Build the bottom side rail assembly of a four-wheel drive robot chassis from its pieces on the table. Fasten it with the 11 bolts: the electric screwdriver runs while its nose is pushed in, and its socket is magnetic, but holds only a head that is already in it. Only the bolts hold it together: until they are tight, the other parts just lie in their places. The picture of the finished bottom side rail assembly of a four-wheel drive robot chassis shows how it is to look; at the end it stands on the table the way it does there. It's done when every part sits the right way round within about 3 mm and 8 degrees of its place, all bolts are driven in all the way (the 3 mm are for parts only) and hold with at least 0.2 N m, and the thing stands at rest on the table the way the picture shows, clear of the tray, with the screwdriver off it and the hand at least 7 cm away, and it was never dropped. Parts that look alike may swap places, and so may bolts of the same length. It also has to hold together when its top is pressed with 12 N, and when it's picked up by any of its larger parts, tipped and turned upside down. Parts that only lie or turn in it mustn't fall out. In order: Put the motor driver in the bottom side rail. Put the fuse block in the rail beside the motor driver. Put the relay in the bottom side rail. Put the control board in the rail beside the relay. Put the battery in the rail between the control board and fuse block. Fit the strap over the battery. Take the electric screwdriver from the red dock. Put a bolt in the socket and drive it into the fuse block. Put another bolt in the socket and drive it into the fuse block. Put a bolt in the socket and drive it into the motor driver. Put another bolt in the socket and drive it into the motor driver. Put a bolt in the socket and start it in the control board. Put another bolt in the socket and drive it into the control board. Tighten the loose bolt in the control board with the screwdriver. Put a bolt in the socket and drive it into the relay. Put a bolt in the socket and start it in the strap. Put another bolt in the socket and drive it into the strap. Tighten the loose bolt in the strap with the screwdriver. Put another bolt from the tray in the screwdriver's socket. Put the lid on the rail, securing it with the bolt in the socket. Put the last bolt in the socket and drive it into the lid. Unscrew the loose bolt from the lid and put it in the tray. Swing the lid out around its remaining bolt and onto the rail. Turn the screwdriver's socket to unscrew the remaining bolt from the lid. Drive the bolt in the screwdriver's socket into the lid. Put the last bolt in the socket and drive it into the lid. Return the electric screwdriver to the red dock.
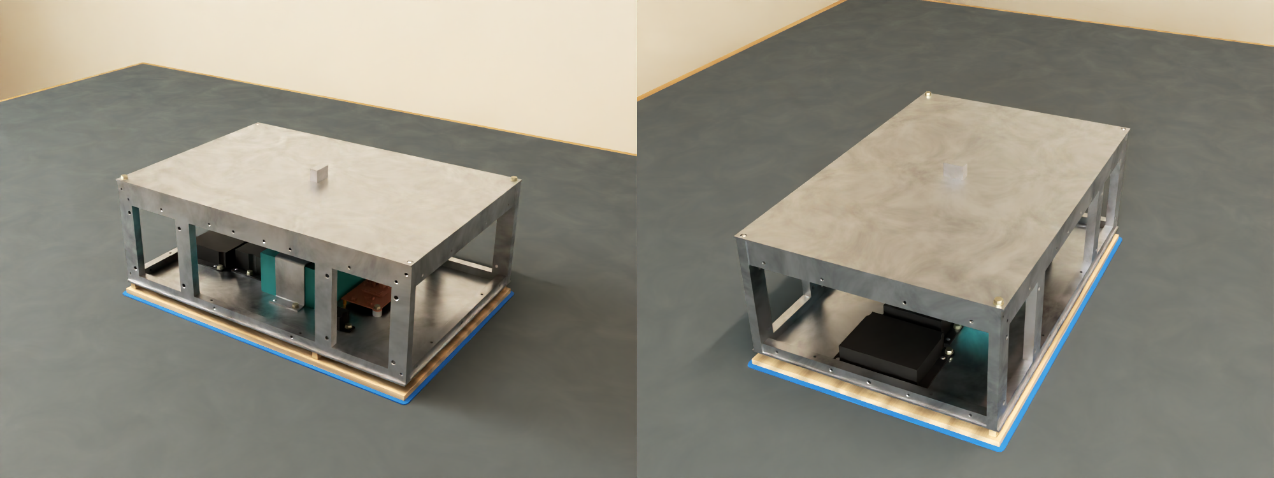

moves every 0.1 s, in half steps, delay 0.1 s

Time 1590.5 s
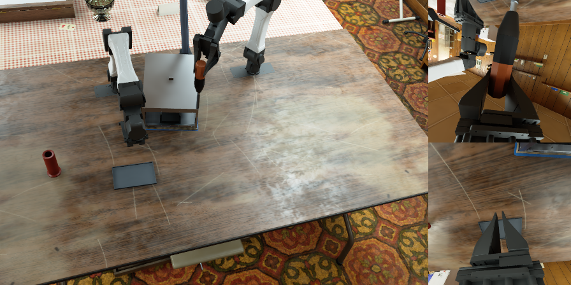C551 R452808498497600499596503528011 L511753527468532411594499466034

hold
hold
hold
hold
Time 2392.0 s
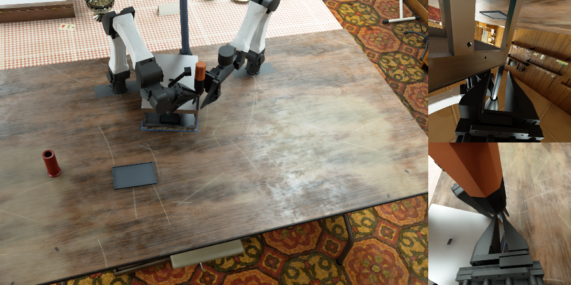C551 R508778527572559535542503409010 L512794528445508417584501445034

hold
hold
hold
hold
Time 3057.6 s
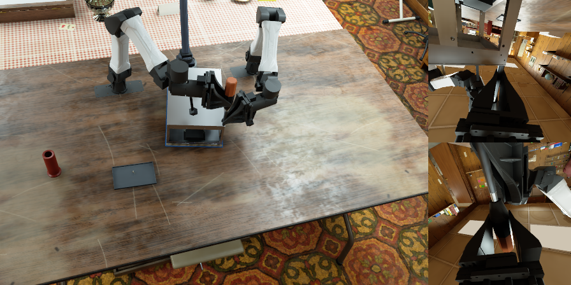C551 R536766509600501496504500600036 L536794509410507456544500410009

L501500498502490501500
L503500499502480501500
L504500497502470501500
L505500498502462501500
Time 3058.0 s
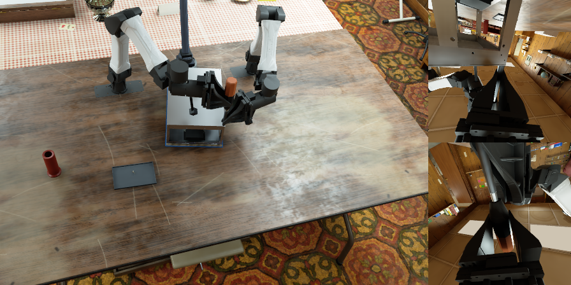C551 R536766509600501496504500600036 L536794509414507450550500414009

L505500498501456503500
L507500499501454503500
L506500501501456503500
L504500500503456504500
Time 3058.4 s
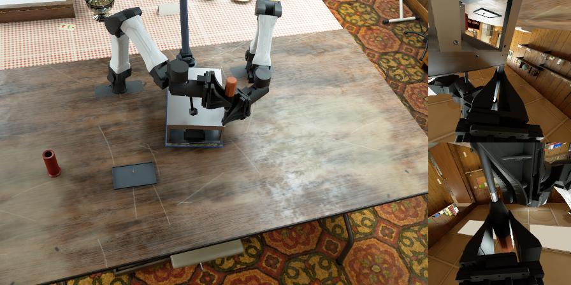C551 R536766509600501496504501600036 L536794509431507428572500430009

L504498502503456504500
L504498502503458504500
L502498501501466503500
L500498500501474503500
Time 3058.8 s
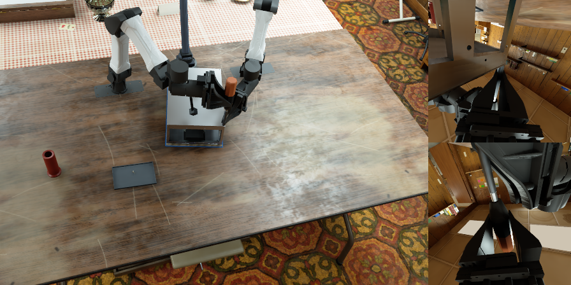C551 R536766509600501496504501600036 L536794510453508412588501453009

hold
L500498500500494500500
hold
hold
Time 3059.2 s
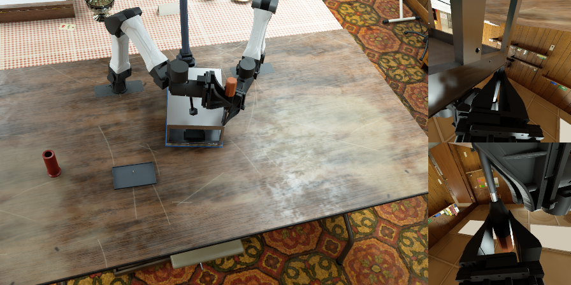C551 R536766509600501496504500600036 L536794510460508408592501460010

hold
hold
hold
L500498500500500500514
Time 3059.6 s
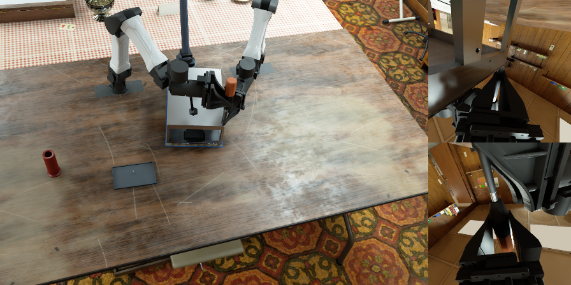C551 R536766509600501496504500600036 L536794510461508408592501461010

L500498500500500500507
hold
hold
hold
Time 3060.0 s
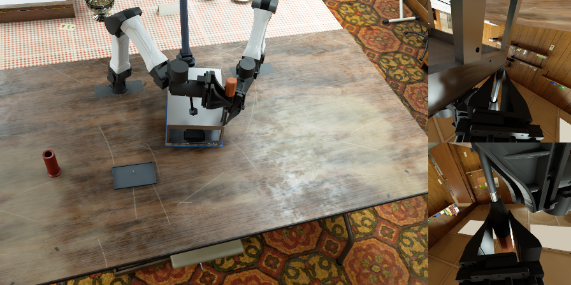C551 R536766509600501496504500600036 L536794510461508408592501461017

hold
L500498500500502500500
L500500500500508500500
L499500502498518499500
